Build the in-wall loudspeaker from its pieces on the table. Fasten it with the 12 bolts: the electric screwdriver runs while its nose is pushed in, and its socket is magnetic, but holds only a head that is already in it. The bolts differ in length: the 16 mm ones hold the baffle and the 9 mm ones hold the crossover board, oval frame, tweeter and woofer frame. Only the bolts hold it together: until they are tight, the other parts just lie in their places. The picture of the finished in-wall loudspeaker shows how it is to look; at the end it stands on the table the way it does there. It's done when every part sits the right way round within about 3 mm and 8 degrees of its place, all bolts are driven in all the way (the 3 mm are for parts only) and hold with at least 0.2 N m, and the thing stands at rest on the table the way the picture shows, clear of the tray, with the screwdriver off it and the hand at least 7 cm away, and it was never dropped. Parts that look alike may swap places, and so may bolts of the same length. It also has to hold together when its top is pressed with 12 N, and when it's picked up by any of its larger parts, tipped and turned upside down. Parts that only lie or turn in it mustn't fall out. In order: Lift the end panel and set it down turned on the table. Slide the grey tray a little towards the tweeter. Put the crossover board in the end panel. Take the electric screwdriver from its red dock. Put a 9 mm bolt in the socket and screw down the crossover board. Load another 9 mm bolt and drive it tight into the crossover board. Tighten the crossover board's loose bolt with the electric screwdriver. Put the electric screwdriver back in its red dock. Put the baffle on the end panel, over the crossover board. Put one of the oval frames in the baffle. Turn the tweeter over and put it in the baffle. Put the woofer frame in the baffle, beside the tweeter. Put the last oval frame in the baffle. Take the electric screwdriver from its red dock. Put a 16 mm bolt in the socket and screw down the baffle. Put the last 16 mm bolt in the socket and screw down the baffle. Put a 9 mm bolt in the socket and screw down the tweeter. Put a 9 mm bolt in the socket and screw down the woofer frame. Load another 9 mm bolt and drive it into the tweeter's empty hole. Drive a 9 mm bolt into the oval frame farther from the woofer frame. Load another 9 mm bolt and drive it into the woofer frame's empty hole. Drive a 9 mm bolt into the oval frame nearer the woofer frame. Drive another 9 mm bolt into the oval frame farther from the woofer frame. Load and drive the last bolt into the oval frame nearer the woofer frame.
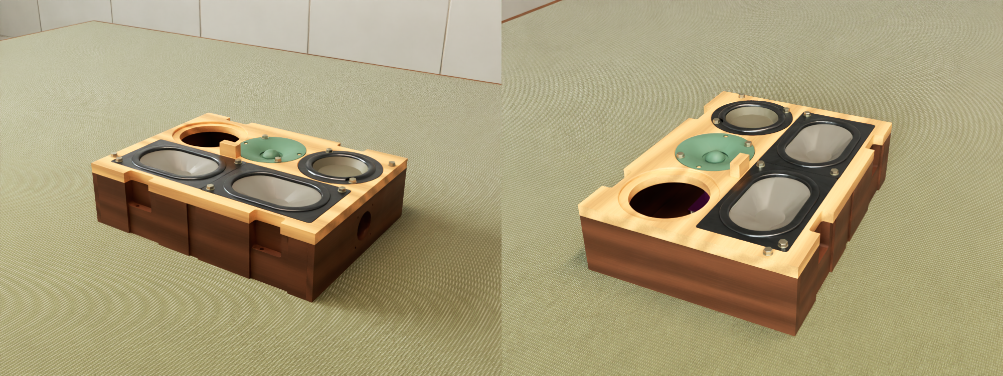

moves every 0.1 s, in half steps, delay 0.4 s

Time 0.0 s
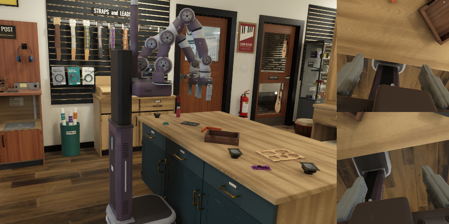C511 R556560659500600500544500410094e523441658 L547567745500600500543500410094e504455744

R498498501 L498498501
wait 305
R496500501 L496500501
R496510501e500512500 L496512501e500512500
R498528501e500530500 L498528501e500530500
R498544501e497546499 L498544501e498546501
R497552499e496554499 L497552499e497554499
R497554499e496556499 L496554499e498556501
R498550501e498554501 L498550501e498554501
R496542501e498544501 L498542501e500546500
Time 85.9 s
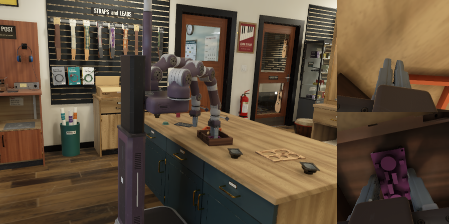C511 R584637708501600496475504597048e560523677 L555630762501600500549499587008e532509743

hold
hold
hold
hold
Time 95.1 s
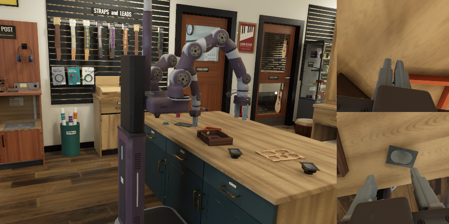C511 R608584636500600500540500408058e566472625 L555630762501600500549499587008e532509743

hold
hold
hold
B499502504
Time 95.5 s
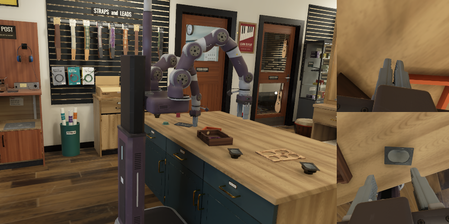C511 R610582632499600500524500403058e566471623 L555630762501600500549499587008e532509743

B494511516
B488523534
B481533550
B477539560
B476541562
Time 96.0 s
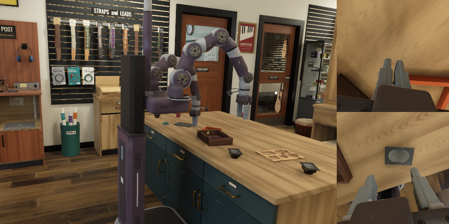C511 R609583633499600500525500403058e566471623 L554630763501600501549499587008e531509744

B480537556
R506502494500500500500 B484528543
B491516525
B497508514
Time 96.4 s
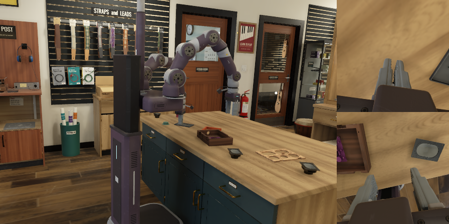C511 R599582657499600500537500407058e556471642 L528630779501600500537499593008e506509757

B501512519
B503522535
B503533551
B503539560
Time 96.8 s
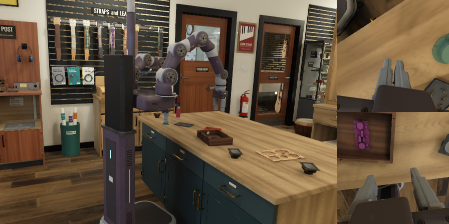C511 R584582680500600499549499413058e546471660 L498630792501600500525499597008e482509767

B503540561
B503536555
B502526542
B501514524
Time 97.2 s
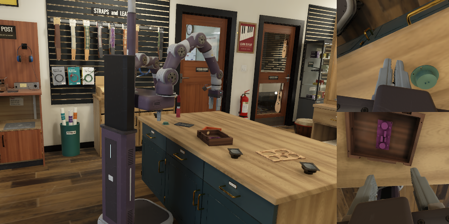C511 R580583697499600500556500417058e540471675 L483629801500600501516499599008e466509776

B502507513
B507511520
B513520537
B518528553
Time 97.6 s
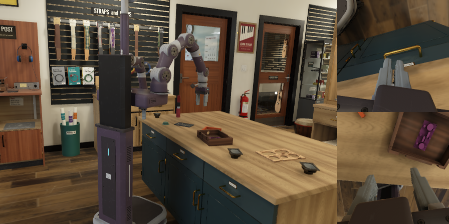C511 R561582729500600499568499427058e529471699 L450630816501600500500500600008e440509787

B520533561
B520533561
B518529553
B513520539
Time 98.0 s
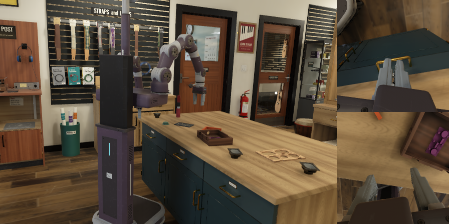C511 R555583744499600500575501433058e524471710 L437629821500600501492499600008e430509792

R505498490 B506510521
B506505514
B513507523
B522513540
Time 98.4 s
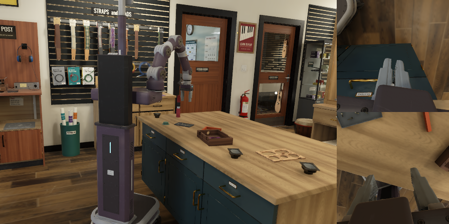C511 R537582774500600499584499445058e511471738 L408630833501600500477500597008e404509802

B529518555
B534520562
B533520561
B528517552
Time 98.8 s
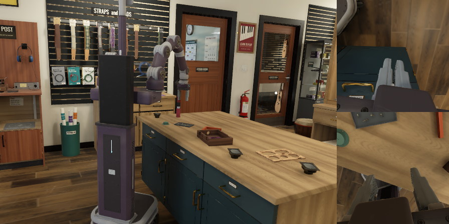C511 R530582786500600500588500452058e507471747 L397629835500600502469498595008e396509805

B520512537
B510505519
B508502514
B516501525
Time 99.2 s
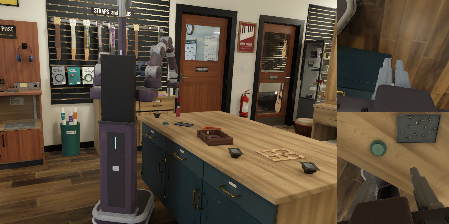C511 R508583820500600499595499468058e494471774 L369630844500600501453500588008e375509813

B528502543
B537503556
B542504561
B541503560
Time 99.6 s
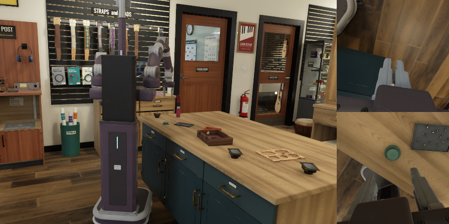C511 R500582828500600500597500474058e487471785 L360629844500600501447499585008e365509815

B533503551
B523502536
B511500517
B509496514
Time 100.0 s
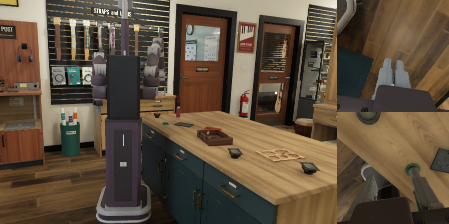C511 R482583857500600499600500490058e477471809 L340630849500600501435499576008e352509819

B517490526
B530483543
B540479556
B544477562
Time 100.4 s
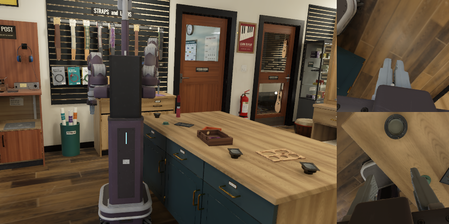C511 R469582869501600499600499499058e467471824 L329630849500600501428499569008e342509821

B542478560
B534482549
B523488533
hold
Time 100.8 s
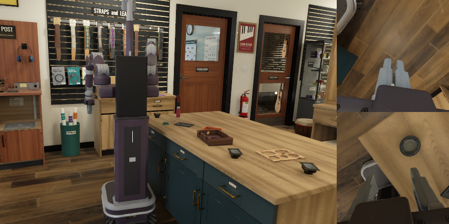C511 R458582889500600500599500512058e462471841 L322630851500600501419499559008e338509824

hold
hold
hold
hold
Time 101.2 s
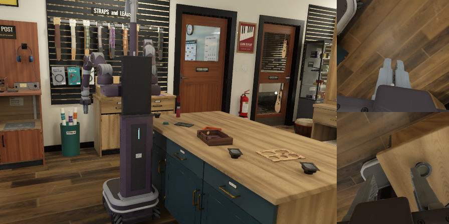C511 R444583907500600499597500525058e453471862 L313630852500600501413499549008e332509827

hold
hold
hold
hold
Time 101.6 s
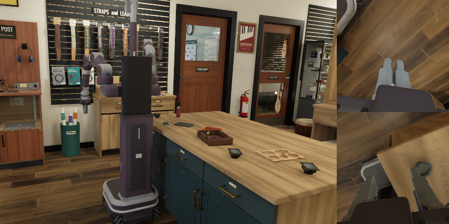C511 R444582905500600500597500525058e452471862 L313629851500600501413499549008e332509827

hold
hold
R510498499500502500500
R527498497500508500500
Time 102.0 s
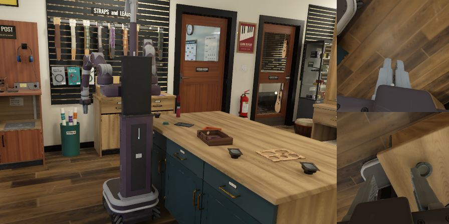C511 R444582906500600500597500525058e452471862 L313630851500600501413499549008e332509827

R545498495500514500500
R561498494500518500500
R578498492500522500500
R590500490500526500500
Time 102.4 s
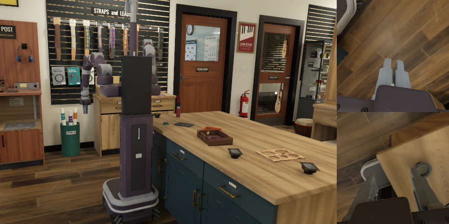C511 R444582906500600500597500524058e453471862 L313630851500600501413499549008e332509827

R598498490500530500500
R602498488501532497500
R604498490501532497500
R604498490499532498500
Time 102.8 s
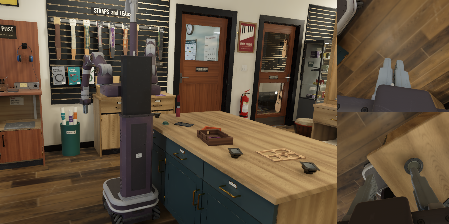C511 R456582905500600500599500512058e459470862 L313630851500600501413499549008e332509827

R602498490499532498500
R603498492499530498500
R600498491499528498500
R600498491501528497500
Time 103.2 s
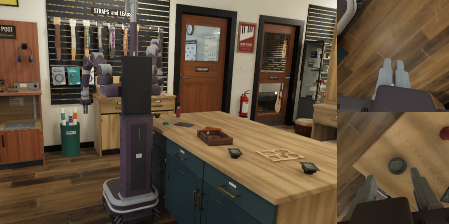C511 R477582903499600500599501490058e470470861 L313630851500600501413499549008e332509827

R600498491501528497500
R599498492499526498500
R588500491499522498500
R573500492499518498500
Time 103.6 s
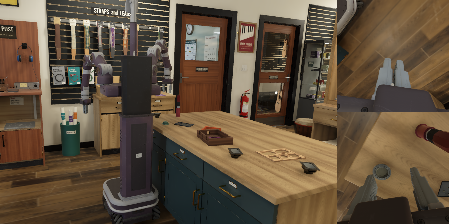C511 R500582901499600500594501466058e482471860 L314630851500600501413499549008e332509827

R557498493499514498500
R541498497501510497500
R524498496
R509498497
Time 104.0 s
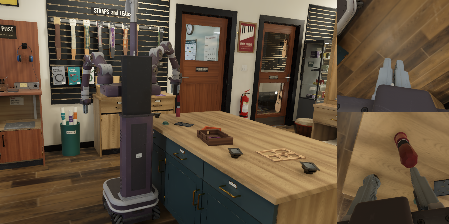C511 R519582900499600500587501450058e492475859 L314630851500600501413499549008e332509827

hold
hold
hold
hold
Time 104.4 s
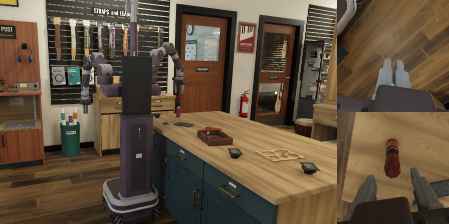C511 R527582899500600500583500445058e497477859 L314630851500600501413499549008e332509828

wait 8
R499508498
R497522499
R497538499
R500546500
R499556498
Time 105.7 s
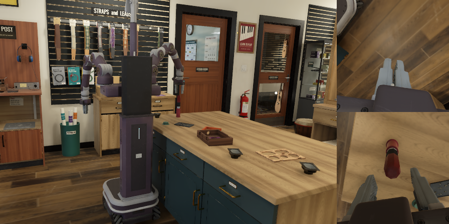C511 R527582899500600500584500445058e497477859 L314630851500600501413499549008e332509827

R499560498
R499558498
R499550496
R499538496
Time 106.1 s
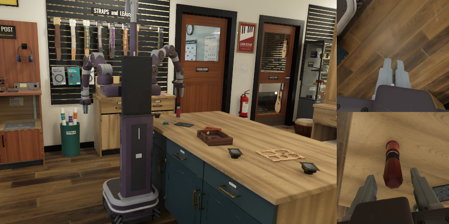C511 R527590900500600500584500445058e499481861 L314630851500600501413499549008e332509827

R499526496
R499512498
hold
R499498498
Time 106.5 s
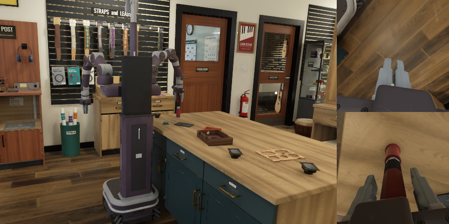C511 R527603900500600500584500445058e502489865 L314630851500600501413499549008e332509827

R499498498500500500460
R499498498500500500460
R499496498500500500460
R499498498
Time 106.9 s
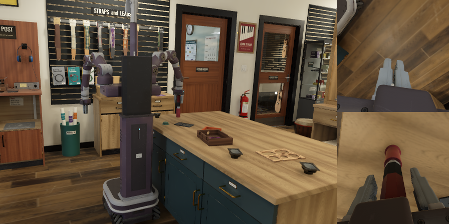C511 R527606900500600500584500445058e503492866 L314630851500600501413499549008e332509827

hold
hold
hold
hold
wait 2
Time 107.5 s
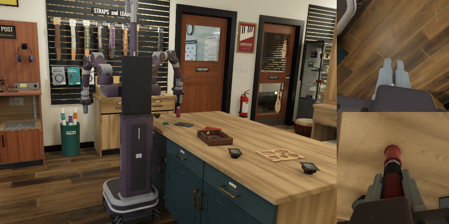C511 R527606900500600500584500445032e503492866 L314630851500600501413499549008e332509827

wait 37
R499492498 L499496498501502497500
R499478498 L501490502504508492500
R499462498 L499480503506516487500
R499446496 L499474504509522484500
R499434496 L500468506513528481500
R499426496 L501462508518532477500
R497420497 L499460511521534476500
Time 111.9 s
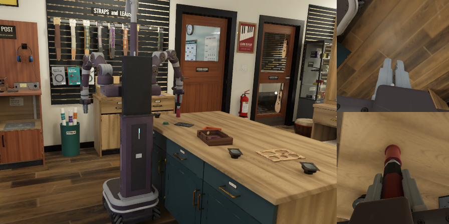C511 R527604900500600500584500445032e502491866 L314628852503600502415501552008e332509827

R499416498 L500460513523534480500
R499422498 L501462510523532481500
R499438498 L500468506522526484500
R487452500500494500500 L499474504517520488500
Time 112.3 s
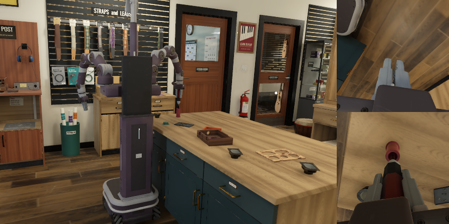C511 R527591899500600500584500445032e499483862 L314621853518598510428506569008e328506823

R462464500500480500500 L499482503513514494500
R436476503500466500500 L499488503509508495500
R415488504500456500500
R405494505498450501500
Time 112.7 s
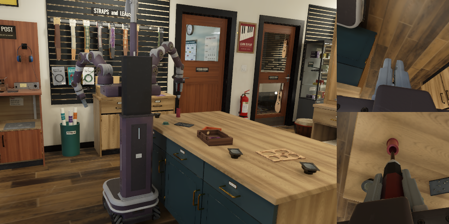C511 R527578900500600500584500445032e496475857 L314615856532593518443503582008e325504818

R406496503498450501500
R416496501501454502500
R429496503501460502500
R448502501501470502500
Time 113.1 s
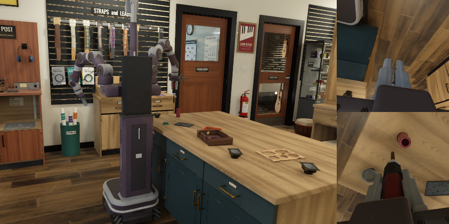C511 R515573901501600500593499464032e488470856 L314612856537591522449500586008e324504817

R468512500501482502500
R487514500500492500500
R497508499
R499500498
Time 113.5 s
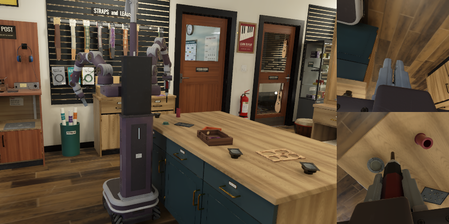C511 R496573902501600499600499499032e479467856 L314612856537590522449500586008e324504817

hold
hold
B499501498
B495505488
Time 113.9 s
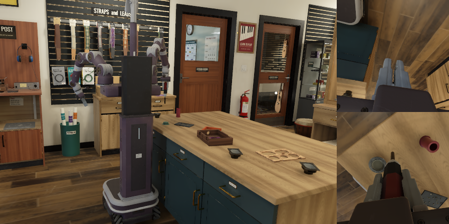C511 R493576902500600499600500505032e478468857 L314612856537590522449500586008e324504817

B487512471
B479519454
B474524442
B473527438
B474525441
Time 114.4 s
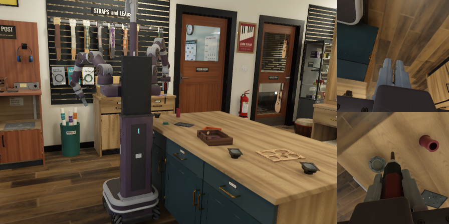C511 R494576901501600499600500504032e478468856 L315613857537591521450500587008e324504817

B479520451
B486513468
B493506484
B493502484
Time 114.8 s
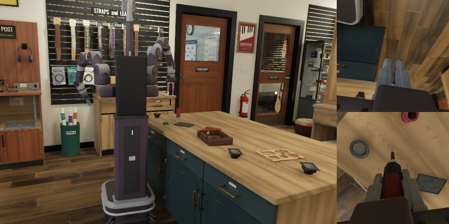C511 R508576875500600500599500488032e485468834 L324612860540590516464499593008e327504820

B487502470
B478503453
B473504442
B471505438
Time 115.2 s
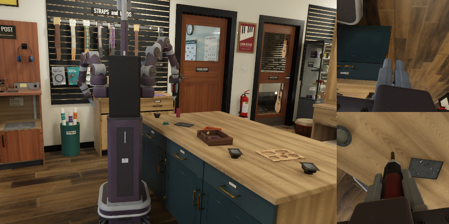C511 R514576858500600500598500478032e488468819 L330612861541590511474500597008e329504821

B473505442
B479504454
B488502472
B494500486
